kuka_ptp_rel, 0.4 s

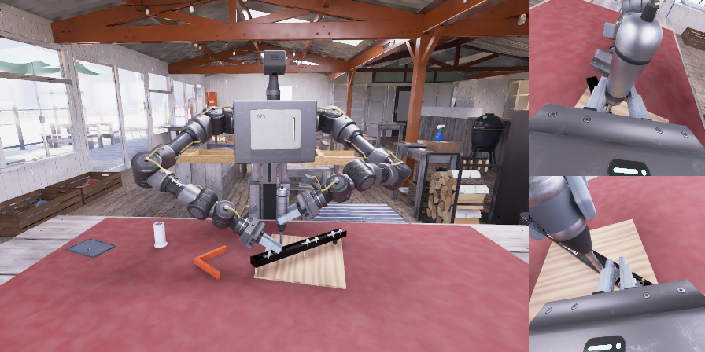R joints 62 40 -102 104 -4 -5 -119, 509 -49 74, 30 83 -47, 94 -34 0, 11. L joints 56 27 -65 99 -50 7 -127, 483 -34 168, -8 -88 -47, -100 9 0, 35. Torso joints 734. Base. Camera 1359 -188 527, -96 11 -24, 11 99 0

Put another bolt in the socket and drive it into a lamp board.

L: PTP_REL {A1 0.34, A2 0.17, A3 0.24, A4 0.50, A5 -0.25, A6 0.01, A7 0.62}
L: GRIP(0.5)
